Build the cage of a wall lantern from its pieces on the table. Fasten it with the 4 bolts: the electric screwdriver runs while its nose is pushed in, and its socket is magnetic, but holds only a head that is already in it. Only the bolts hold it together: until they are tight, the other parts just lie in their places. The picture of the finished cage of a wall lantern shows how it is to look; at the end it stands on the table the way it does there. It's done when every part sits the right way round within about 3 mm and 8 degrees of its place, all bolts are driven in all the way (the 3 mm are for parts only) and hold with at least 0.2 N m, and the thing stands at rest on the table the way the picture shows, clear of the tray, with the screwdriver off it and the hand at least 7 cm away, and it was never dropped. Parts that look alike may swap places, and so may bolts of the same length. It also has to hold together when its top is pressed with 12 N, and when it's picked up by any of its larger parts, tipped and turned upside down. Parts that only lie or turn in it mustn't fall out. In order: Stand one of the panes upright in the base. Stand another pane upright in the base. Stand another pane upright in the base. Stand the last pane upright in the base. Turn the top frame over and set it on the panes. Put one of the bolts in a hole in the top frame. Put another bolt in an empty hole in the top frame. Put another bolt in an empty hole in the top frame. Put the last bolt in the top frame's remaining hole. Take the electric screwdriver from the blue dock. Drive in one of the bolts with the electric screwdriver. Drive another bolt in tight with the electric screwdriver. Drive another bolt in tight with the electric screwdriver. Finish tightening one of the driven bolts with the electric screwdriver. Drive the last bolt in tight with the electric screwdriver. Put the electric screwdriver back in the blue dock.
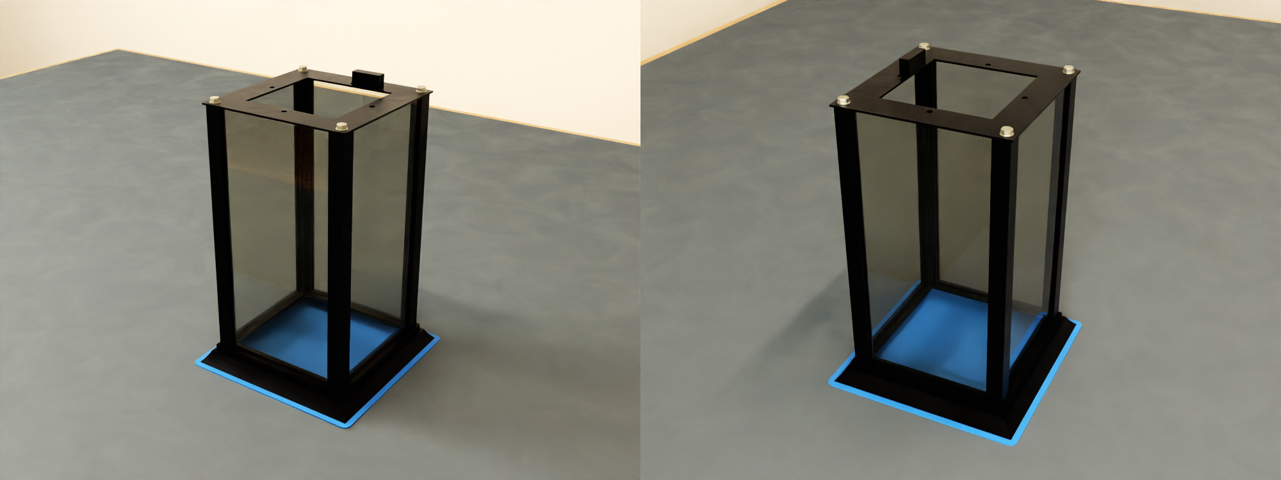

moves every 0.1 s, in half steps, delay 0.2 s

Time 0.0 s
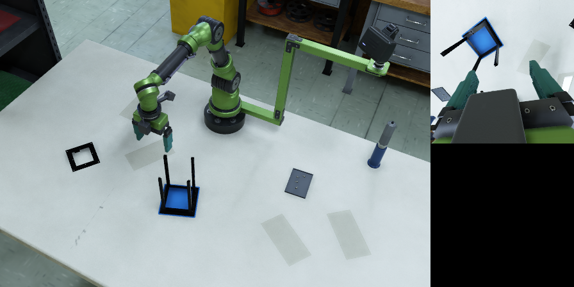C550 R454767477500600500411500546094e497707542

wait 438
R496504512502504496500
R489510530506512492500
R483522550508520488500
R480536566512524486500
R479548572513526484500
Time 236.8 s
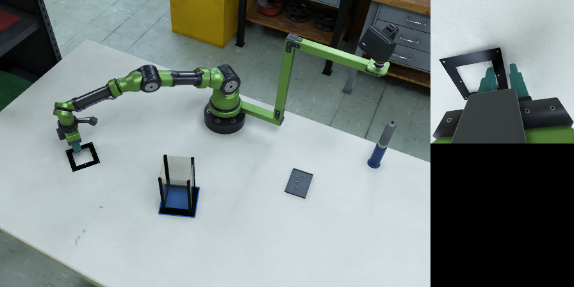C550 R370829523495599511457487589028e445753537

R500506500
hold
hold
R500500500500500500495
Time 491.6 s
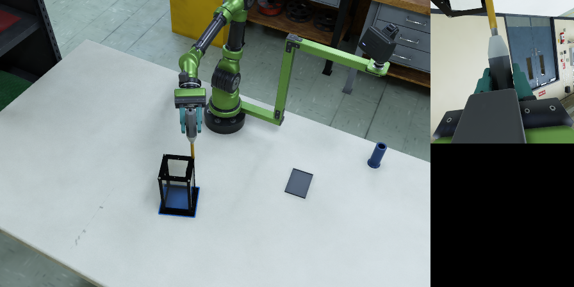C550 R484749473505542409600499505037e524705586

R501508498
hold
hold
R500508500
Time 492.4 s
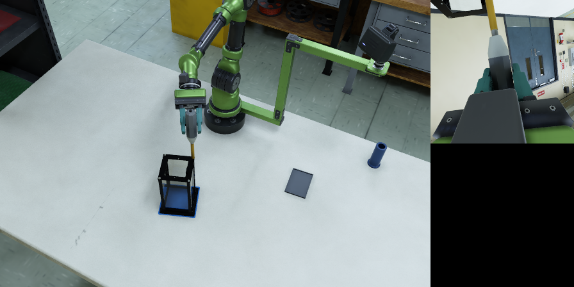C550 R484750473505542409600500505037e524705586

hold
hold
hold
hold
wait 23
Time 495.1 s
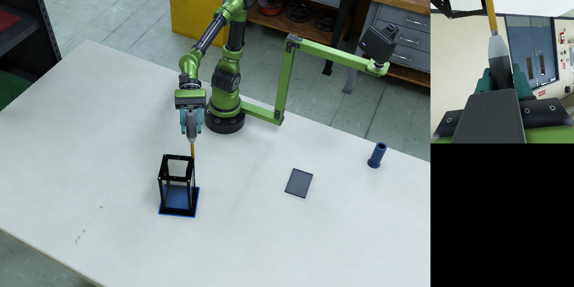C550 R484750473504542409600500505037e524705586

hold
hold
hold
hold
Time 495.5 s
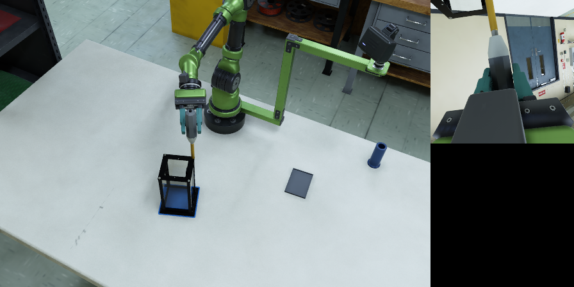C550 R484750473504542409600500505037e524705586

hold
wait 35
R502508501
R502502501
R502498501
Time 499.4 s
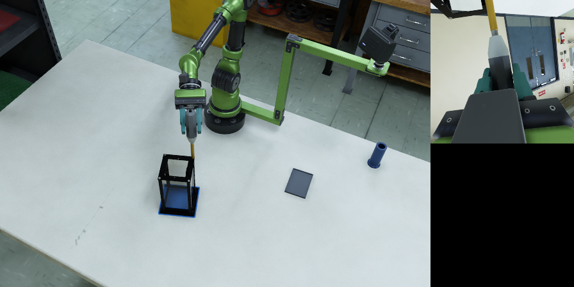C550 R484750473504542409600500505037e524705586

R500496500
R500492500
R500482500
R492472503499500502500
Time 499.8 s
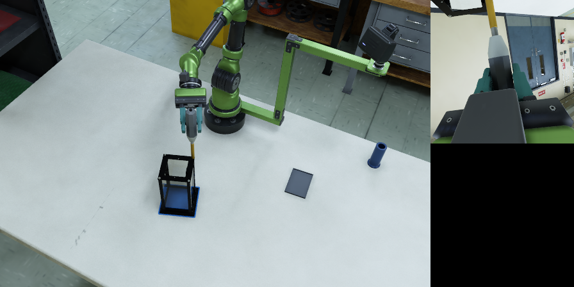C550 R484749473504542409600500505037e524705587

R473472509496500512500
R454476515493500519500
R440488521491500522500
R440502521493500523500
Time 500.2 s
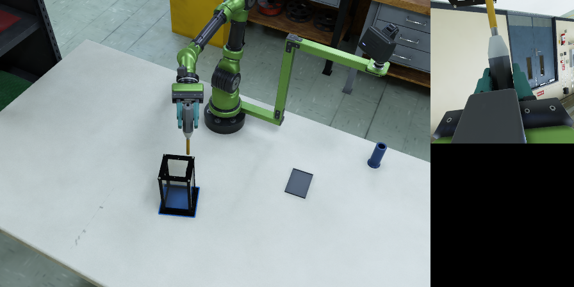C550 R480744474502541409600506505037e525705587

R459514515494500515500
R478518507
R492514503499500502500
R497508501
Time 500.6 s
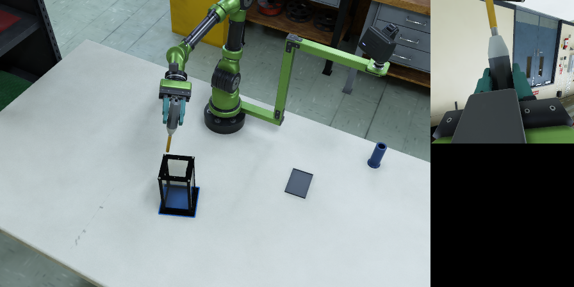C550 R470745478497537407598519504037e523704587

hold
hold
hold
hold
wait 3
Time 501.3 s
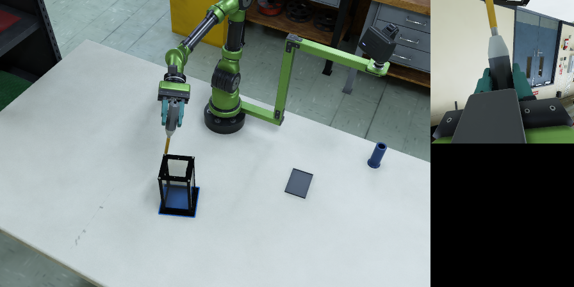C550 R469747478497536407598520504037e522704586

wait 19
R498500499
R496502498
R498502499
R498502499
R500504500
hold
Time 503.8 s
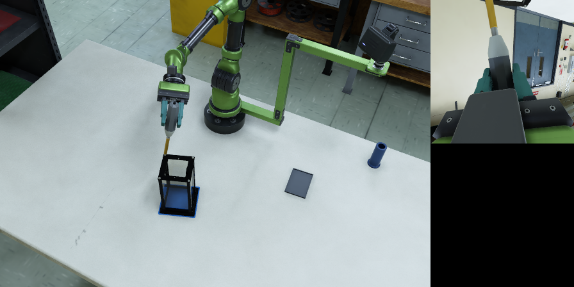C550 R468747478497536407598520504037e521704585

R500500500
R498502499
R498504499
R500506500
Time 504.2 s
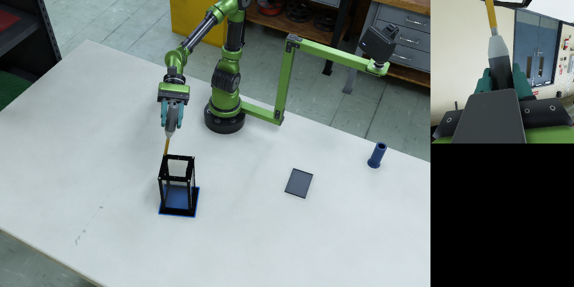C550 R468748478497536407598520504037e521704585

R496504498501500498500
R491504495504500493500
R485502494504500488500
R480502494506500485500
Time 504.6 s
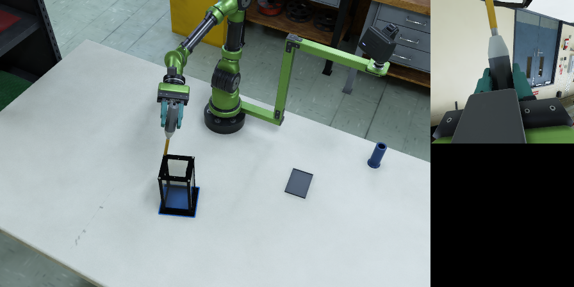C550 R468748478497537407598519504037e521704585

R477502493506500483500
R478504491506500483500
R481504493505500487500
R485504494502502492500
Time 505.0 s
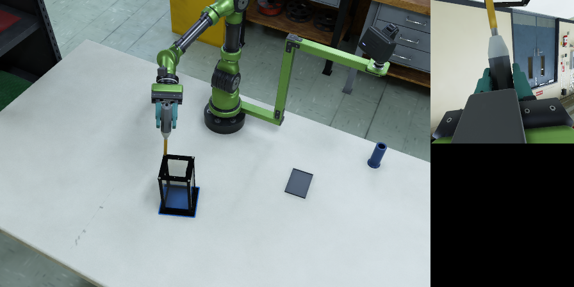C550 R464748476502540408600508505037e518702579

R490506497502502496500
R495506497
R498508499
R498510499
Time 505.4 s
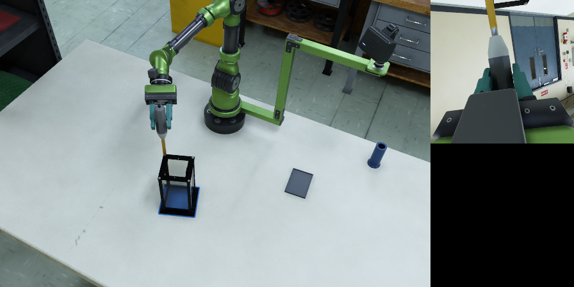C550 R461748475504542410600500505037e516702575

R500510500
R500510500
hold
R498512499
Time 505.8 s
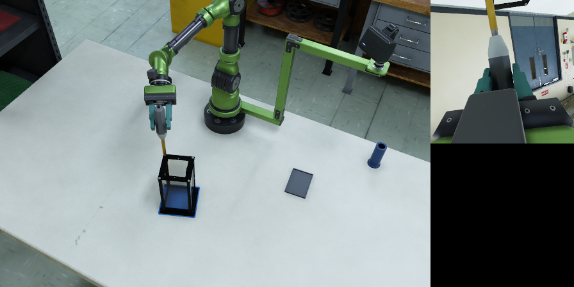C550 R461748475504542410600500505037e515702575

hold
hold
R501512498
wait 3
R500508500
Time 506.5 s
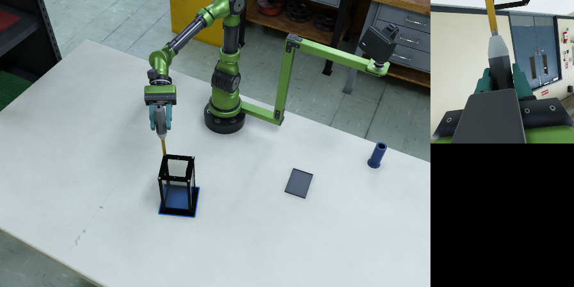C550 R461748475504542409600500505037e515702575

R500506500
R500504500
R501502498
R501500498
R500500500
R500500500
R500500500500500500500
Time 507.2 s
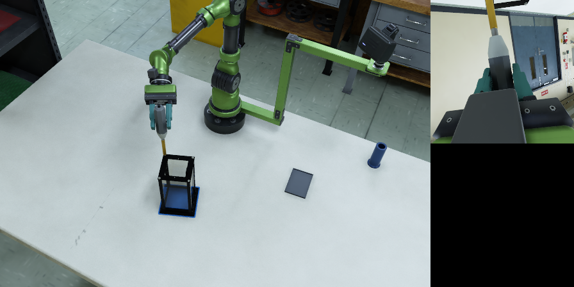C550 R461748475504542409600500505037e516702576

R500500500
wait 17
R500498500
hold
R498494499
hold
hold
hold
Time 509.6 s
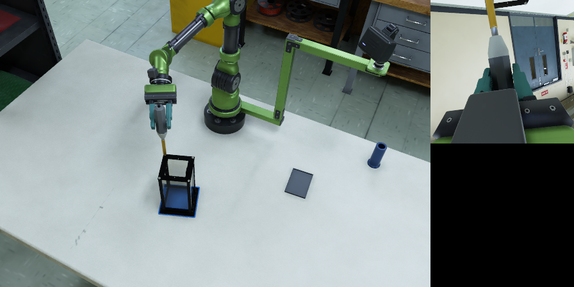C550 R461747475504542410600500505037e516702575

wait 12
R500496500
R500494500
R500492500
R501492503
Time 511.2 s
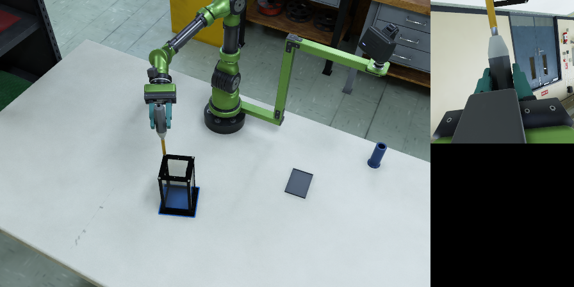C550 R461747475504542410600500505037e516702576

R501494503
R500496500
hold
hold
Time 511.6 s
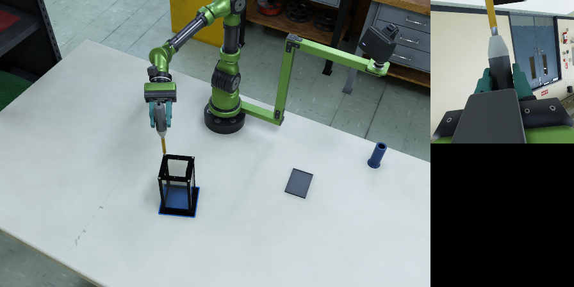C550 R461746475504542409600500505037e516702576

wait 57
R504498502499500502500
R509500505496500507500
R514502507493500510500
R513502509493500510500
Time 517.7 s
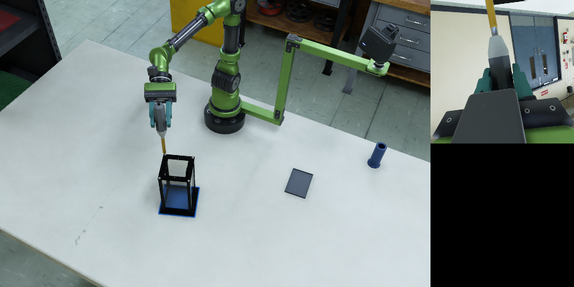C550 R461745475504542409600501505037e516702576

R513502509495500511500
R515500510495500511500
R516500508495500511500
R517500506495500511500e505506525
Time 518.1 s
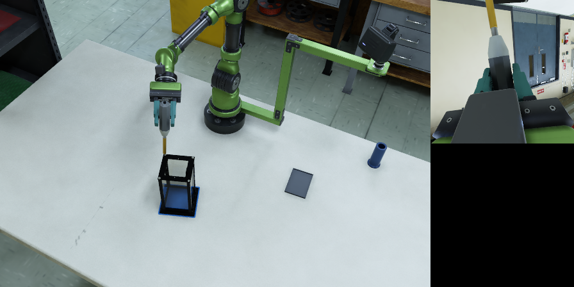C550 R464746477501538408599509504037e519703581

R512500506495498506500
hold
R502498501499500502500
R500498500
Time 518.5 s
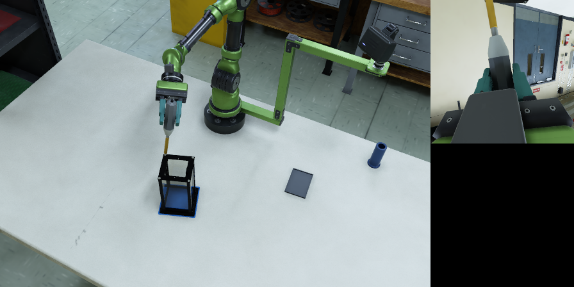C550 R467746479498534406599516504037e520704586

hold
hold
hold
hold
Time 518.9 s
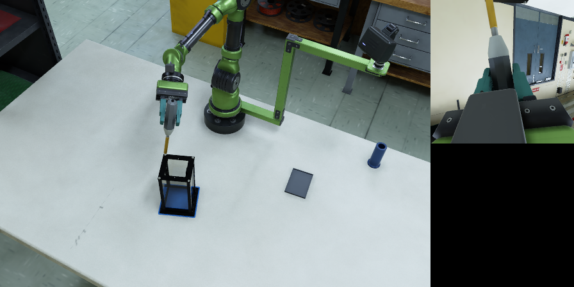C550 R467746479498534406598517504037e521704586

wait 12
R500500500
R500504500
hold
R499504497
hold
R500502500
